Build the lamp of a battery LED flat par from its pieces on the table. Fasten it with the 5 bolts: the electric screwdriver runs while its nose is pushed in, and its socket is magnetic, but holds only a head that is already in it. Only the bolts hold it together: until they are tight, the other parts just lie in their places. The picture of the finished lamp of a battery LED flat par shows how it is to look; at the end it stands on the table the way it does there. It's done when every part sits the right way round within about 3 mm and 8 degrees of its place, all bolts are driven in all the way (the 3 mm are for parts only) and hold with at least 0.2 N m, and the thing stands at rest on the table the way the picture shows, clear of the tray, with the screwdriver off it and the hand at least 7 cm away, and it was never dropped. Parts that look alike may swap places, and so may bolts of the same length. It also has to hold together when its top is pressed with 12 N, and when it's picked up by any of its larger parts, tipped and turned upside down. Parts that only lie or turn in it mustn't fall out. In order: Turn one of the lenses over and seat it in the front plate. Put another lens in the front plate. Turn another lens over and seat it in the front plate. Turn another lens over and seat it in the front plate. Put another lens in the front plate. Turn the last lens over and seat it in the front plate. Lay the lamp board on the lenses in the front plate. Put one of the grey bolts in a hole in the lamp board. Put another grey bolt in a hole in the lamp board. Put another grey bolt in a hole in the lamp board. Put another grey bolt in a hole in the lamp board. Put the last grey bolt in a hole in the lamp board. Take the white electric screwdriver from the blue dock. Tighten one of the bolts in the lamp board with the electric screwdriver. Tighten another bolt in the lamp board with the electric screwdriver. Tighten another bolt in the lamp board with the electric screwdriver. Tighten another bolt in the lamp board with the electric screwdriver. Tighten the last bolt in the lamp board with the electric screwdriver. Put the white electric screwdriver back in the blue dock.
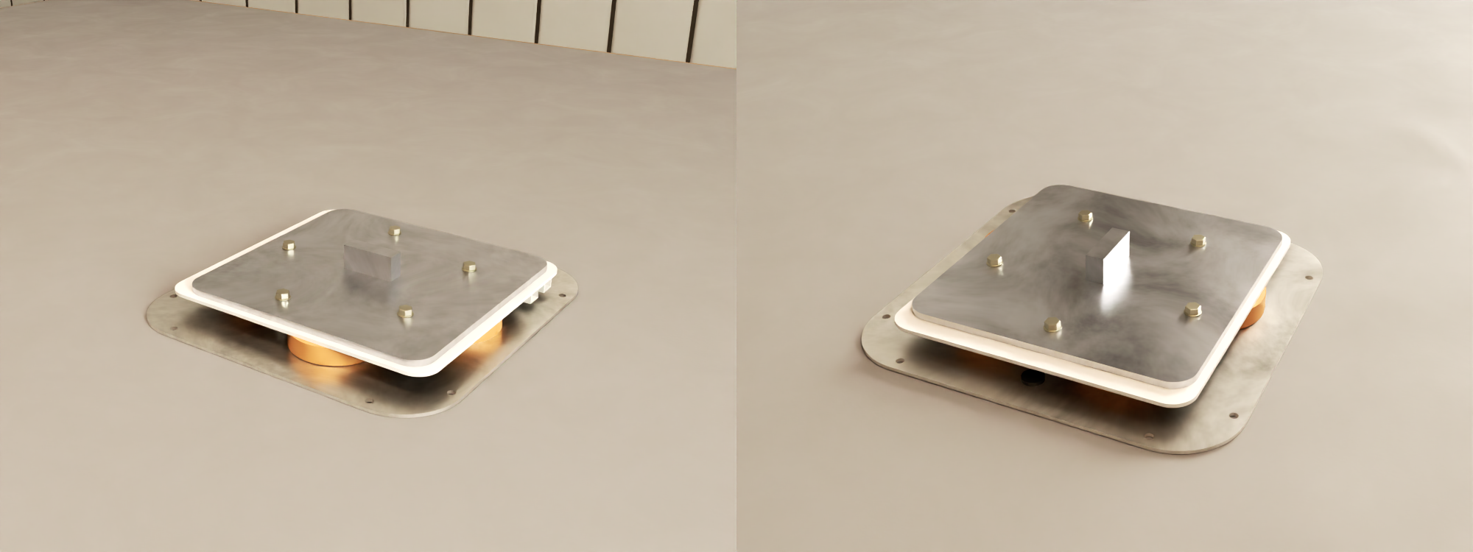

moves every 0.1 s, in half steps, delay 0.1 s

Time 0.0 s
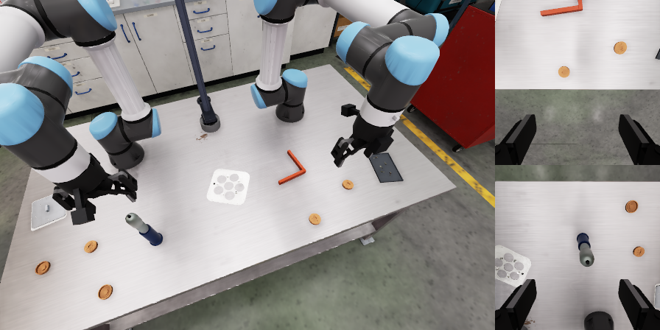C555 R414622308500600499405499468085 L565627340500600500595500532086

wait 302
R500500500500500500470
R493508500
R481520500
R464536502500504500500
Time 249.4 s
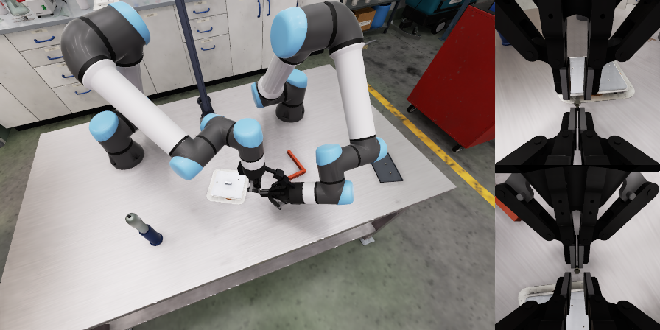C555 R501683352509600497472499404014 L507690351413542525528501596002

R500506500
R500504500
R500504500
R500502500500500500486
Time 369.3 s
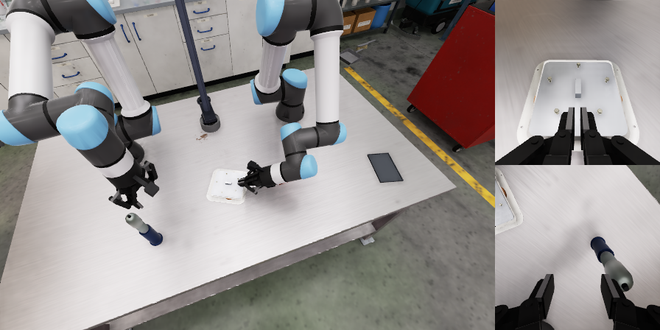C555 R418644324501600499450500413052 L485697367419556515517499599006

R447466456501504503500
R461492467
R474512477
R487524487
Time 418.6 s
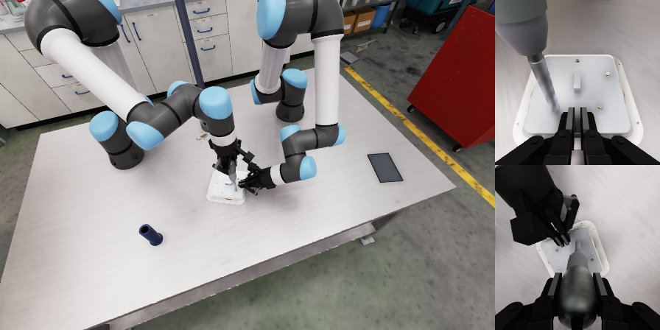C555 R478662361503600501448502415034 L486700367419557514517501599006

R500512500
hold
hold
R499512502
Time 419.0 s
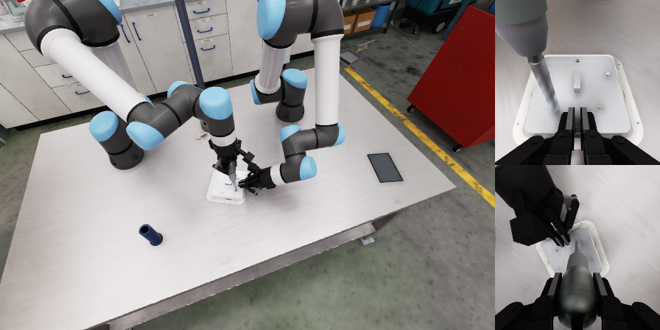C555 R478662361503600501448502415034 L486700367419557514517501599006

hold
hold
R500512500
hold
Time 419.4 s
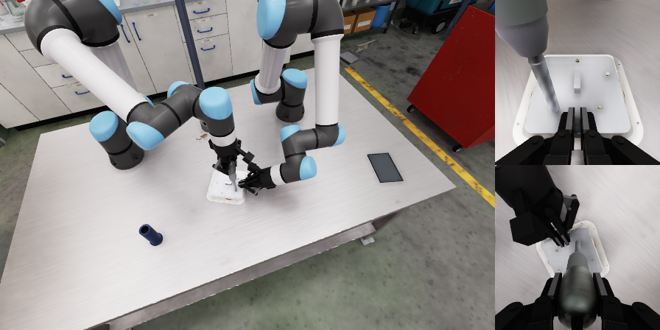C555 R478662361503600501448502415034 L486700367419557514517501599006

R499514502
R499512502
hold
hold
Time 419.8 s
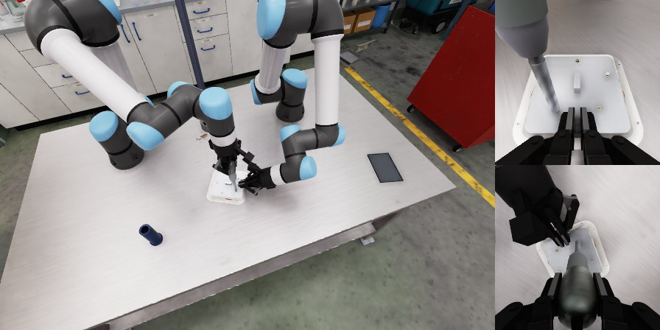C555 R478662361503600501448502415034 L486700367419557514517501599006

R500512500
R499514502
L499512502
R499512502
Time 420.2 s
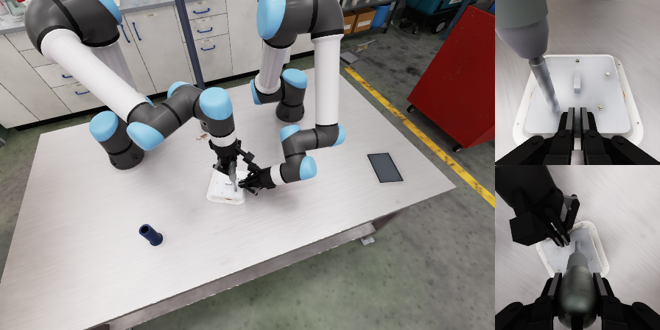C555 R478662361503600501449502414034 L486700367419557514517501599006

hold
L499510502
hold
hold
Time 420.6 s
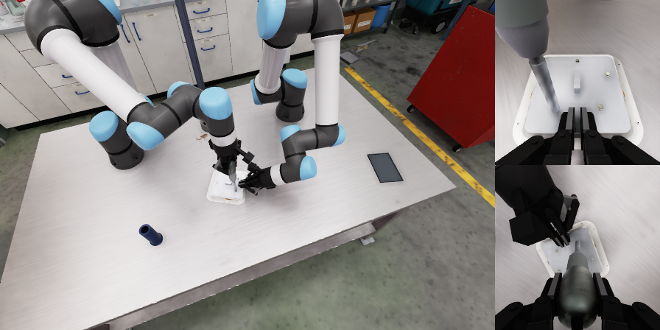C555 R478662361503600500448502415034 L486700367419557514517501599006

hold
hold
hold
R500506500
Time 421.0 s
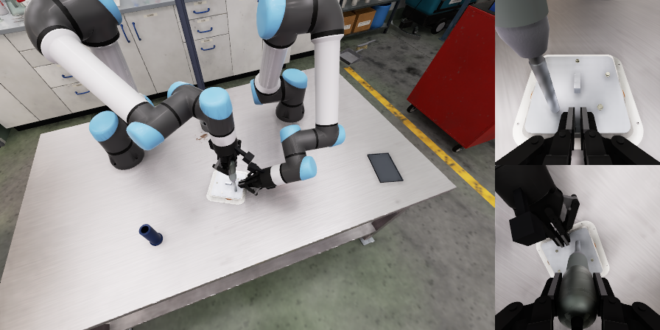C555 R478662361503600500448502415034 L486700367419557514517501599006

R500502500
R499498502
R499496502
R499494502
